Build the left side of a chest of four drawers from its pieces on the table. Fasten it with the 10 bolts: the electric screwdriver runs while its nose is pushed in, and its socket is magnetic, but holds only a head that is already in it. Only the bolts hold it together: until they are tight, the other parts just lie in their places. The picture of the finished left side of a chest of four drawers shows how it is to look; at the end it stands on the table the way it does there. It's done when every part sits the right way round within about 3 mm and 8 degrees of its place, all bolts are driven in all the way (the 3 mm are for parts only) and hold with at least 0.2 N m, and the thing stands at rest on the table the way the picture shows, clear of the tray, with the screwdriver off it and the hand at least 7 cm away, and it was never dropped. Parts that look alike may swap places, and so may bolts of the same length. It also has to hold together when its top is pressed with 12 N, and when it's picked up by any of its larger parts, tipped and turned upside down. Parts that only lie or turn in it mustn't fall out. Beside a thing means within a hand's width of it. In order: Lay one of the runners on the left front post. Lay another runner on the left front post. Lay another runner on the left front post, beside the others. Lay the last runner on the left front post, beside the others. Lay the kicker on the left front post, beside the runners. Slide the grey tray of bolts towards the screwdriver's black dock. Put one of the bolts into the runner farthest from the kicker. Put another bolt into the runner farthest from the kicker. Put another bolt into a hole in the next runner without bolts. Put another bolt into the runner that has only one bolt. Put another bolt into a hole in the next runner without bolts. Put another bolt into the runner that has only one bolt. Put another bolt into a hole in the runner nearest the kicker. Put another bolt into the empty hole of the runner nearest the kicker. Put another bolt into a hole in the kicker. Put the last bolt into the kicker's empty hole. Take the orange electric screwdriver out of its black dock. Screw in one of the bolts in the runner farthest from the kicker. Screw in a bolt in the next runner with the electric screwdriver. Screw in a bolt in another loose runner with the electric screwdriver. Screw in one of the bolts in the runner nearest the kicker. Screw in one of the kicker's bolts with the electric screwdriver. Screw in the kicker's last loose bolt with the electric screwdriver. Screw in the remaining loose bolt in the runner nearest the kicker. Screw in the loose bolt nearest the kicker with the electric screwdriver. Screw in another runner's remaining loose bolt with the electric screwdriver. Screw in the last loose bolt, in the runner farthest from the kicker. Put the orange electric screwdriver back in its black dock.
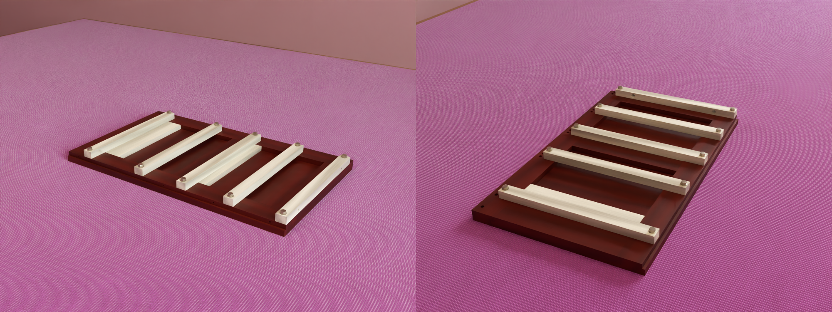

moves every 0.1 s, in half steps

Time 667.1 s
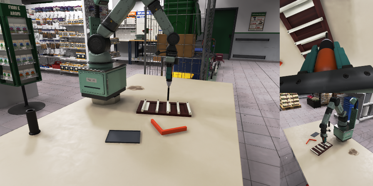C518 R544568525495600502531499595036e495446530

R500502500
R500502500
hold
hold
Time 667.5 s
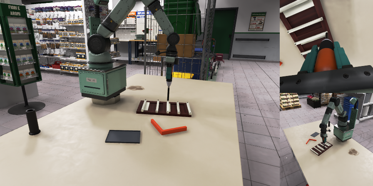C518 R544568525495600502531499595036e495446530

hold
hold
hold
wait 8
R499504498
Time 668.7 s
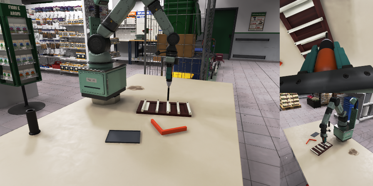C518 R544568525495600502531499595036e495446530

hold
R499506498
hold
hold
